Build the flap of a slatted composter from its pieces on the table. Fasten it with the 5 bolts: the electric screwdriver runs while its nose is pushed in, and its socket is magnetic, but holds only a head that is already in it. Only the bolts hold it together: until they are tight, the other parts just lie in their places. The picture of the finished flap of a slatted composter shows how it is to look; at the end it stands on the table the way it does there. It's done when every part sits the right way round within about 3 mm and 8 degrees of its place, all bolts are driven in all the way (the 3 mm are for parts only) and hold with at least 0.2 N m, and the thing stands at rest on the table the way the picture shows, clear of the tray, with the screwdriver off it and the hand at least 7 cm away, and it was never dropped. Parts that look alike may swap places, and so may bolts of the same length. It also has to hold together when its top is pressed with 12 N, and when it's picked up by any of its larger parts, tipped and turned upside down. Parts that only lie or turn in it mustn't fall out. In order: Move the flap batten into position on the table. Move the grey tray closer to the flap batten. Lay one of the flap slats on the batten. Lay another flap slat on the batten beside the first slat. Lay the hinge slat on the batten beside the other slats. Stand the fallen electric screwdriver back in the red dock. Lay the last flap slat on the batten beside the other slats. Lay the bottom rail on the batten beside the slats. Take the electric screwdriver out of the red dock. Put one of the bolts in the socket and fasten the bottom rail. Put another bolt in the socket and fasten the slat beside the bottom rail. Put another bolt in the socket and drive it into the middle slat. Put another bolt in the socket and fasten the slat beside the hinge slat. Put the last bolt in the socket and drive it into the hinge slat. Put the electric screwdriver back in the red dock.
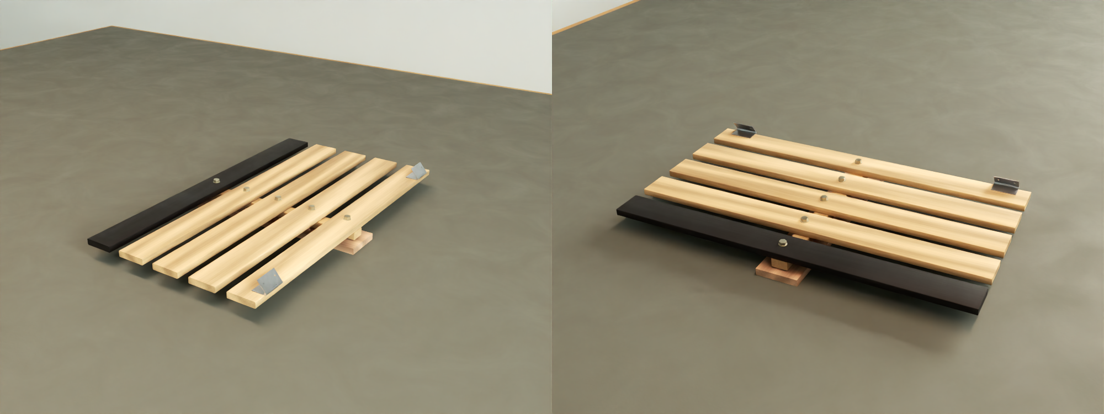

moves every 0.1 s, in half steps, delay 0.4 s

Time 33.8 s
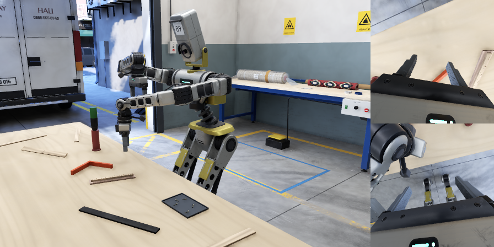C514 R440570639500600499439500580110e413530704 L427621611500600499509499400076e495553591

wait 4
R503500497 L503500497 B507500507
R508500491500496500500 L510500488500496500500 B521500520
R515502476500492500500 L523502472500492500500 B537501535
R519504467501490498500 L532504464501488498500 B549502546
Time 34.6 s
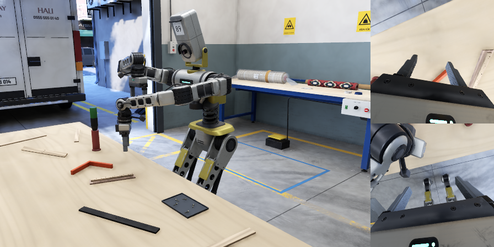C514 R440570639500600499439500580110e413530704 L427621611500600499509499400072e495553591

R522502469500490500500 L535502467503488500500 B556503553
R519500480500490500500 L529500477502492501500 B557503555
R510500490 L517502488500496500500 B553503551
R502500501500500500500 L500500500 B545502543
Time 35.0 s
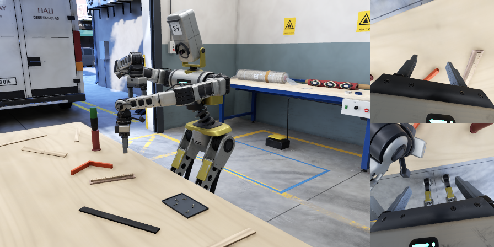C514 R439570628500600499433501574110e408530691 L428620599500600499517499401072e497553583

R490498510500504500500 L486498511500504500500 B532501531
R480498518500508500500 L471498520500510500500 B515500516
R474498525499510502500 L461498525498512499500
R473498527499512502500 L460496527498510499500
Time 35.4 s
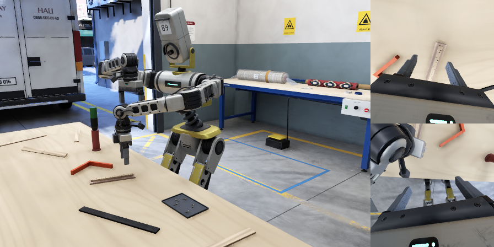C514 R438570595500600500418500558110e396530653 L433621565500600500538500408072e505553561

R478500518 L469498519500508500500
R488502506500504500500 L484502507
R496500502
hold
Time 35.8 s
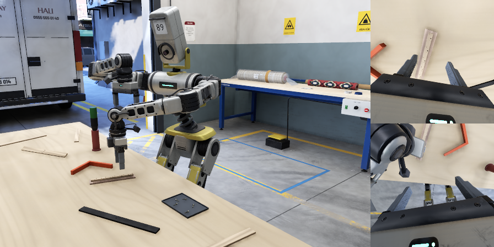C514 R433570588500600500418500557110e389530644 L429621557500600500539500408072e500554557

hold
hold
hold
hold
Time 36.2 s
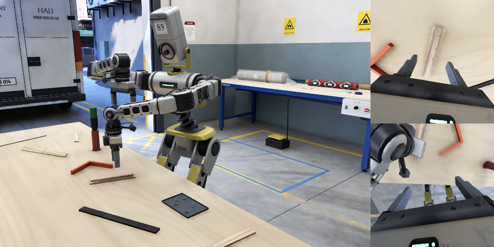C514 R430570591500600499421500561110e387530647 L425621561500600500535500406072e496554560

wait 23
L496508499500500500484
L490522497
L484538495500502500481
L481548492
L484550492
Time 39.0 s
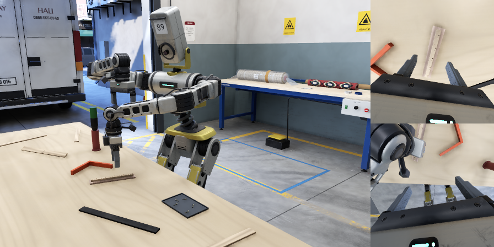C514 R430570591500600499420500561110e387530647 L425621560500600500535500406072e496554560

L489546494
L496536499
L500524500
L500512500500500500503
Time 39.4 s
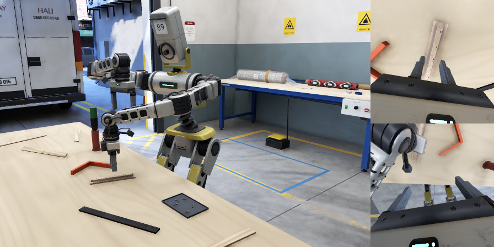C514 R430570591500600499420500561110e387530647 L422628559500600500534500406037e492558562

L500506500
L500502500500500500496
L500500500
hold
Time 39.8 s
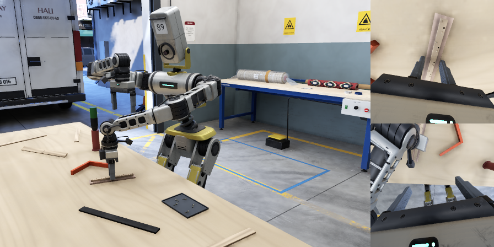C514 R430570591500600499420500561110e387530647 L421635559500600500534500406037e490563565

hold
hold
hold
hold
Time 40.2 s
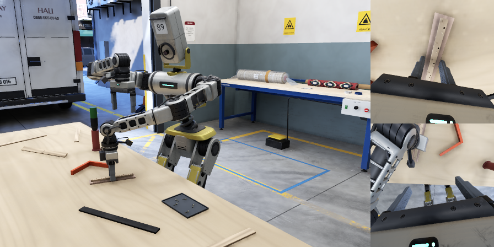C514 R430570591500600499420500561110e387530647 L421636559500600500534500406036e490563565

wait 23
L500500500500500500464
hold
hold
hold
hold
hold
hold
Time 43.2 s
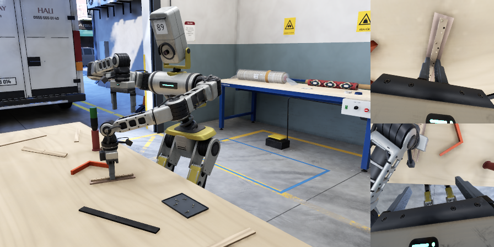C514 R430570591500600499420500561110e387530647 L421636559500600500534500406013e490563565

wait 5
L500498500
L500486500
L501472498500502500500
L503450500500504500500
L510440500500510500500e517462483
L525456507500526500500
L541486513500544500500
L549502516500556500500
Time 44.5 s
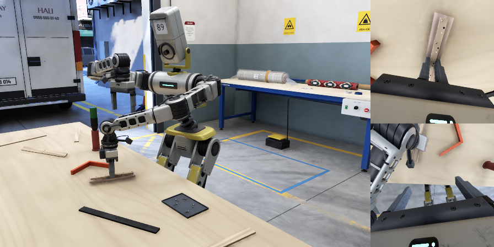C514 R430570591500600499420500561110e387530647 L421633559500600500534500406013e491562564

L550506518501560498500
L550506518501558498500
L549508516500552500500e541494484
L540516512500542500500
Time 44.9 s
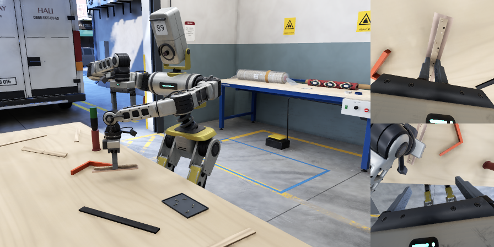C514 R430570591500600499420500561110e387530647 L426625560500600499516499401013e497556560

L529524508501532498500
L516532505501518498500
L506532502500508500500
L502522501
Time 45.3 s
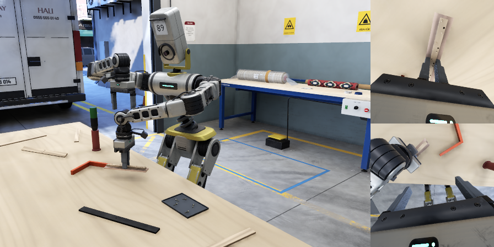C514 R430570591500600499420500561110e387530647 L436626564500600500474500403013e506556555

L500508500
hold
hold
hold
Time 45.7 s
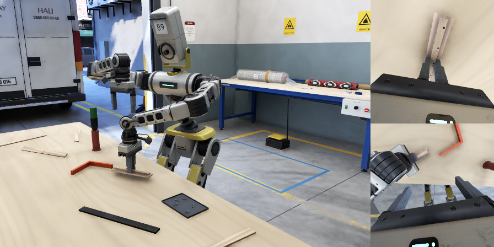C514 R430570591500600499420500561110e387530647 L440632565500600500459500409013e509558555

hold
L500500500
L500504500
L500508500
L499508502
L499508502
L502508501
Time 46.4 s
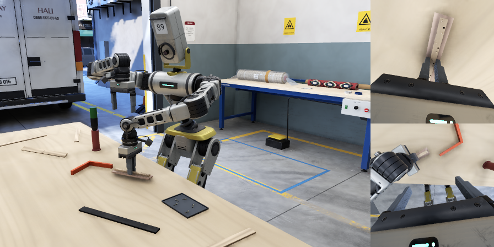C514 R430570591500600499420500561110e387530647 L440633565500600500459500409013e509559555

L502508501
hold
L498502499
L498502499
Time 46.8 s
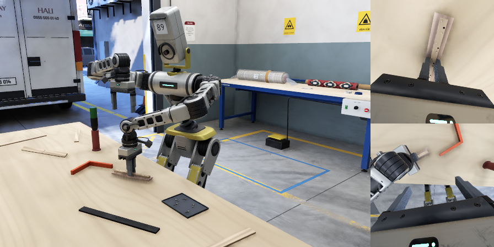C514 R430570591500600499420500561110e387530647 L440635565500600500459500409013e509560555

hold
L500502500
hold
hold
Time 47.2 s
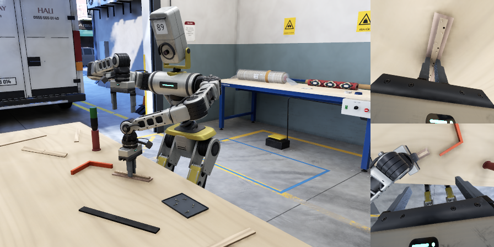C514 R430570591500600499420500561110e387530647 L440636565500600500459500409013e509560555

hold
L500500500500500500521
hold
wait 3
L500490500
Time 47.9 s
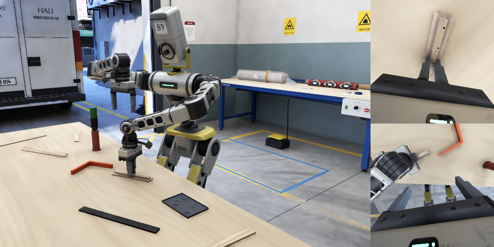C514 R430570591500600499420500561110e387530647 L440636565500600500459500409022e509561555

L500476500500500500525
L499456502
L499442502500500500529
L497440500e505464494
Re500500500 L500450500
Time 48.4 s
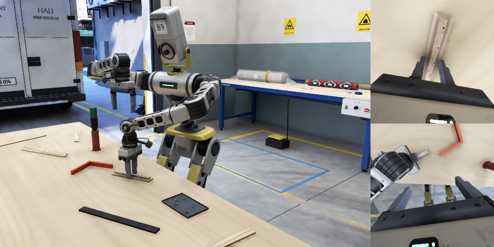C514 R430570591500600499420500561110e387530647 L440635565500600500459500409034e509560555

L500468500e504482498
L500486500
hold
hold
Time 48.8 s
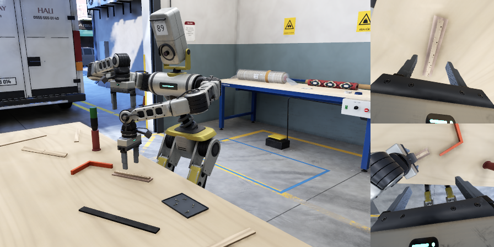C514 R430570591500600499420500561110e387531647 L440624565500600500459500409072e510555554

hold
hold
hold
hold
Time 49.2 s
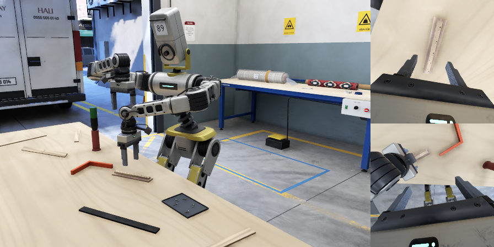C514 R430570591500600499420500561110e387531647 L440621565500600500459500409072e510552554

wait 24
L506500492500502500506
L519498480500504500500
L536496462500508500505
L550494445500512500500
L561494434500514500505
L567494428500516500500
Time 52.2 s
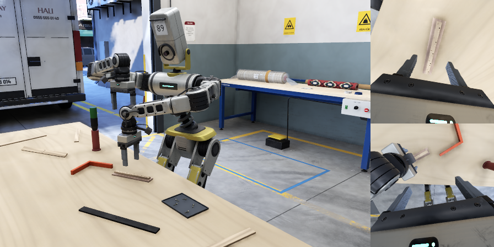C514 R430570591500600499420500561110e387531647 L441621564500600500458500409078e510552554

L571496426500516500505e568492496
L571496426500516500500
L572496427500516500505
L571496429500516500500
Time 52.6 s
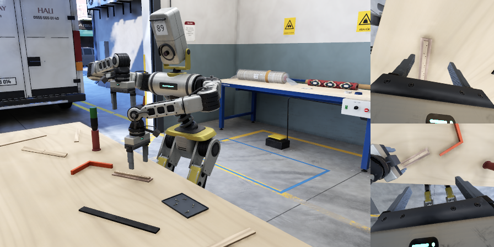C514 R430570591500600499420500561110e387531647 L452620552500600500450500413084e521552552

L571494429500516500505
L571496429500516500500
L571496429498516499505
L569496428498516499500e529494506
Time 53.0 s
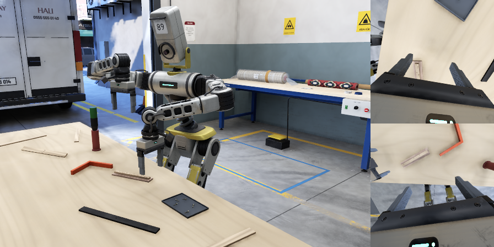C514 R430570591500600499420500561110e387530647 L467619536500600500440500420094e535551551

Re503506500 L565496429500516500505
L563494432500516500500e517496504
L553494445498512499500
L537492458498508499500
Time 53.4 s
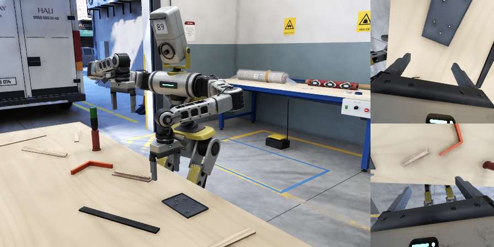C514 R430570591500600499420500561110e387530647 L482618521500600500431500428104e545551553

L522500476500506500500
L509500489
hold
hold
